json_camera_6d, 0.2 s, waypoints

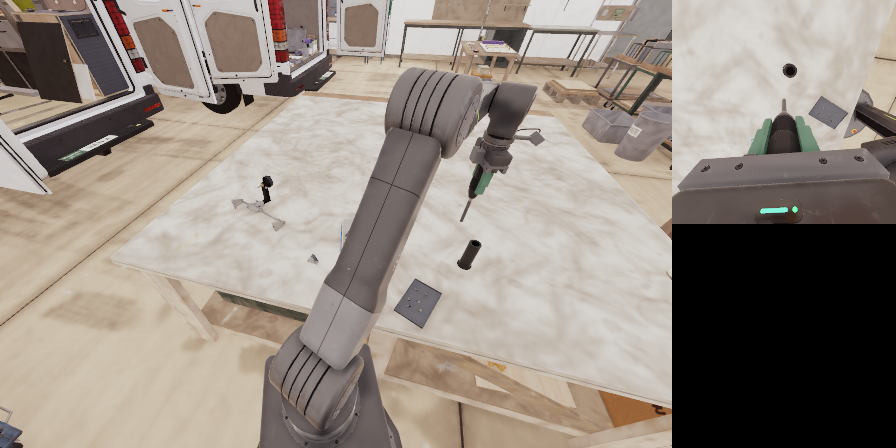R 400 -108 722, 1 74 68, -5 68 -73, 32. Base. Camera 736, 0 -73 -68
{"arm": {"position": [0.400, -0.108, 0.722], "rotation": [0.999, 0.026, -0.043, -0.050, 0.677, -0.735], "gripper": 0.032}, "base": [0.000, 0.000, 0.000]}

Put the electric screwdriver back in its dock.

{"arm": {"position": [0.462, -0.071, 0.718], "rotation": [0.999, 0.023, -0.045, -0.048, 0.678, -0.734], "gripper": 0.000}, "base": [0.000, 0.000, 0.000]}
